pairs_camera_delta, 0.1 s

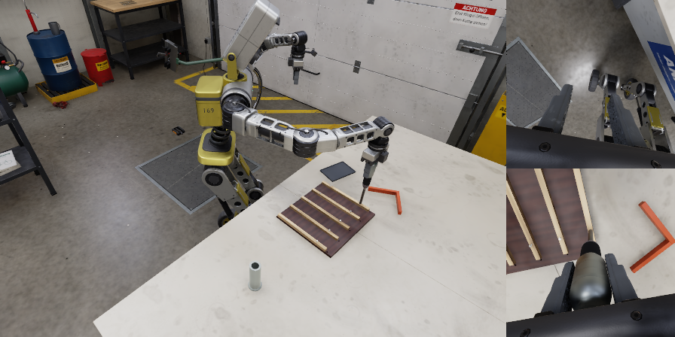R 459 15 1265, 1 77 63, 73 -44 53, 36. L 219 -458 1654, 0 77 64, -1 64 -77, 44. Base. Camera 1011, 0 -77 -63

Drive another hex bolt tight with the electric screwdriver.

R: position x=-2 y=+5 z=+3 rotation rx=-0.1 ry=-0.3 rz=+0.4 grip=-10 | L: position x=+1 y=+0 z=+0 | base forward=+0 left=+0 turn_left=+0.0
